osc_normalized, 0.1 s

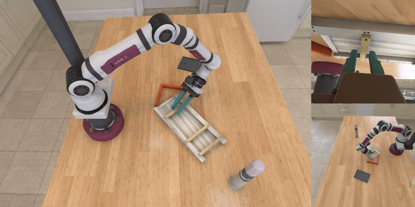R 315 59 789, -55 -44 -71, 62 -78 0, 24. Camera 282 -392 1489, -7 57 -82, 100 3 -6

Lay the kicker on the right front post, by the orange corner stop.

[0.000, 0.003, 0.031, 0.000, 0.000, 0.000, 0.41]
